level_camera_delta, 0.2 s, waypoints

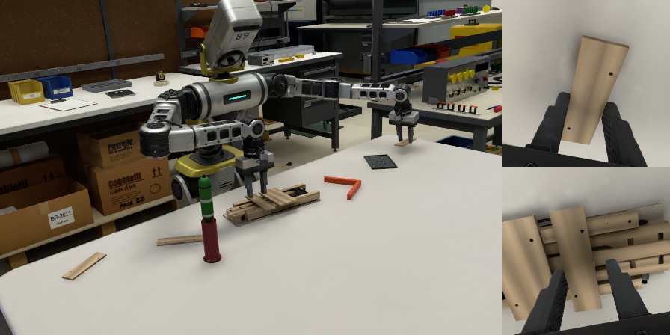R -19 564 1338, 1 100 0, -84 0 -54, 40. L 606 591 1869, 17 97 16, -73 2 68, 34. Base. Camera 1398, -2 34 94, 100 7 0

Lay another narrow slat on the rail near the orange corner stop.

R474496480500484500500 L477496451495515501467 B500500500
